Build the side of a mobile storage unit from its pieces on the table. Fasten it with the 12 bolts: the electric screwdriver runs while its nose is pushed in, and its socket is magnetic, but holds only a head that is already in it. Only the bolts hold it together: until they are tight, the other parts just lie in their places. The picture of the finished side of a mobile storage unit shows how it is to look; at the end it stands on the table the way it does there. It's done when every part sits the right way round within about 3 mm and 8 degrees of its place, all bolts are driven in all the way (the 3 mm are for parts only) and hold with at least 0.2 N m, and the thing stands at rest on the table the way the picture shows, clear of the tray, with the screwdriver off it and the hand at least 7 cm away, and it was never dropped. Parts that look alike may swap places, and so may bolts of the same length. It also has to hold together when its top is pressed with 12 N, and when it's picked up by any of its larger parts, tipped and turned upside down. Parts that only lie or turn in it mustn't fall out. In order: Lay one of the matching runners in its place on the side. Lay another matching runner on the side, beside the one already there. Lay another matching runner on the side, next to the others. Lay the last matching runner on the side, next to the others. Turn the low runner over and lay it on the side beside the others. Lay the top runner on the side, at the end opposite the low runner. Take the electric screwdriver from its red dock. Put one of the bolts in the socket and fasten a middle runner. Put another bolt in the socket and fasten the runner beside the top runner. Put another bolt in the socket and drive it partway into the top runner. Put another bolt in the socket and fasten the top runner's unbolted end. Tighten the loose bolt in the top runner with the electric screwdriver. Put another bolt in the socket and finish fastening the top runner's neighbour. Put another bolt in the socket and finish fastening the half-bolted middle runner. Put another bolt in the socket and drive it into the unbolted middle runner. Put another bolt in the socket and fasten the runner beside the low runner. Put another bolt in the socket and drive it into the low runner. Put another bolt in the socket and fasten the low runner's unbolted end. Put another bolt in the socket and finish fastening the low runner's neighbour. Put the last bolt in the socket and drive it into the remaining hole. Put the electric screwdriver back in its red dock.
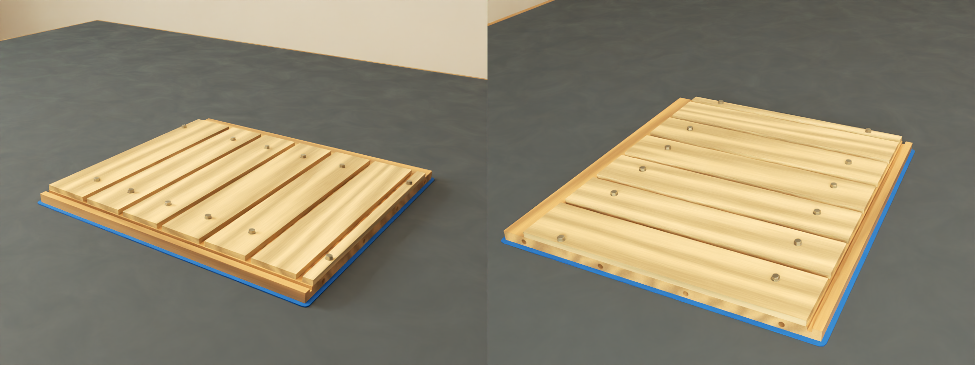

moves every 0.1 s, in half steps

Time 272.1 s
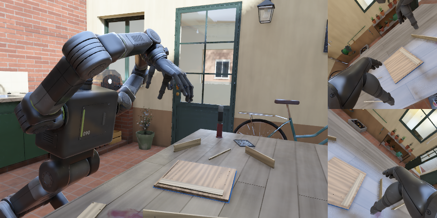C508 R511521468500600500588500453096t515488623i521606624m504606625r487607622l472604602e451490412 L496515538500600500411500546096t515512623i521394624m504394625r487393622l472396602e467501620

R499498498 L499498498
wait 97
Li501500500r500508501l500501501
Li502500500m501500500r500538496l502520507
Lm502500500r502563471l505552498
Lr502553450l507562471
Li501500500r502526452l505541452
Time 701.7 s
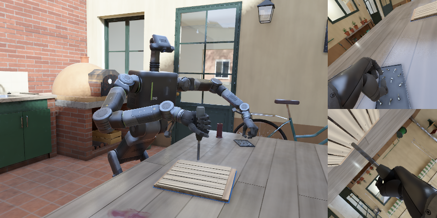C508 R545555484529509405593521530000t536563603i520535571m506534571r491529568l479528567e434556535 L641601640480597485464507593006t518468607i518438608m507457575r490459566l479461559e600519721

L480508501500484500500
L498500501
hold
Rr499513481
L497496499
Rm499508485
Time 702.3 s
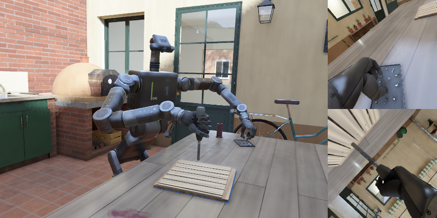C508 R545555484529509405593521530000t536563603i520535571m506534571r491529568l480528567e434556535 L639603640481597484458507590006t517468607i518438608m507457575r490459566l479461559e600516721

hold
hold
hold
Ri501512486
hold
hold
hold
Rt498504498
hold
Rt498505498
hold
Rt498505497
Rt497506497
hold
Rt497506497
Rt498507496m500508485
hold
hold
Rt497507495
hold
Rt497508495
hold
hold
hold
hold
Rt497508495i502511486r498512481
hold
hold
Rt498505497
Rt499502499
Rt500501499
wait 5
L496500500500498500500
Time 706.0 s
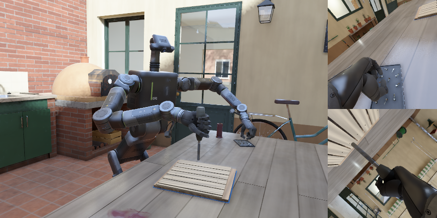C508 R545555484529509405593521530000t536563603i520535571m506534571r491529568l479528567e434556535 L639603640481597484458507590006t517468607i518438608m507457575r490459566l479461559e600516721

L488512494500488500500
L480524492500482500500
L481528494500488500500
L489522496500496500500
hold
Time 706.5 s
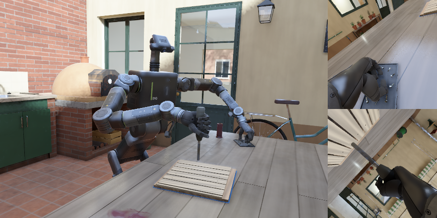C508 R545555484529509405593521530000t536563603i520535571m506534571r491529568l479528567e434556535 L637608638483597482450507586006t517468607i518438608m507457575r490459566l479461559e600519721

hold
L498498501
hold
hold
hold
Rr499513481
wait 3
Ri501512487m499509486
hold
Rt498503499
L501490502
Rt498504498 L507474505
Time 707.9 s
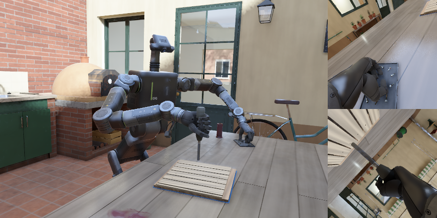C508 R545555484529509405593521530000t536563603i520535571m505534571r491530568l479528567e434556535 L637608639483597482450507586006t517468607i518438608m507457575r490459566l479461559e600519721

L513460509
Rt497505498 L520456513
Rt497505497 L517464512
Rt497506497 L510478506
Rm500508485
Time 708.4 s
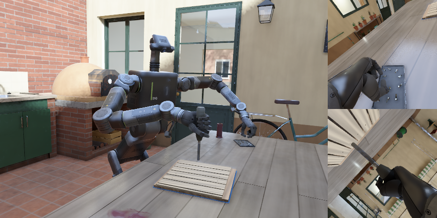C508 R545555484529509405593521530000t535564603i519535571m505534571r491530568l479528567e434556535 L641600641483597482450507586006t517468607i518438608m507457575r490459566l479461559e600511721

hold
Rt497506497
Rt497506496
Rt497507496l497512479
hold
Rt498507496
Ri502511486l498512479
Rt498507495
hold
Rt498504497r498512481
Rt499502499m499508485
Rt499501500
Rl498512479
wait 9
Rm500508484
hold
hold
hold
hold
Rl499512479
hold
hold
Rl498512479
Ri501511486
hold
hold
hold
Rt498504498
Rr499513481
Rt498505497
L498498501500506500500t500499499i500501499
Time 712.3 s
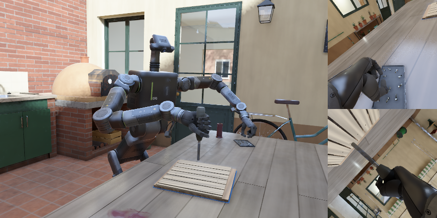C508 R545555484529509405593521530000t535563603i520535571m506534571r491529568l479528567e434556535 L641600641482597482450507586006t517468606i518438608m507457575r490459566l479461559e600511721

Rt498506497 L502498504500528500500t500497498i500504498m500500498r500500499l500500499
L505496506500550500500t501494498i501506498m500500497r500500497l500500497
Rt497506497m499508485 L507496510500562500500t501494498i501505498m500500497
Rt497506496 L510498515500562500500t500501501i500498501m500500501r500500501l500500502
Rt497507496 L514502524500564500500i499496502r500500502l500500502e512584461
